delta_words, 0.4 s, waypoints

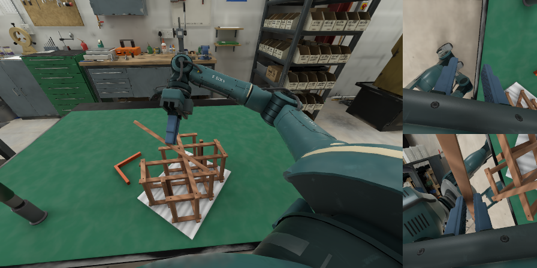R -82 257 306, -13 68 -72, 13 73 67, 13. L -449 293 55, 0 100 0, 10 0 100, 37. Base. Head -35 38. Camera 565, 0 61 79, 100 0 0

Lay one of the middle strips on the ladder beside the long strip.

R left 15 down 32 away 8 tipaway 6 cw 15 tipright 21 close 13 L up 1 B500500500
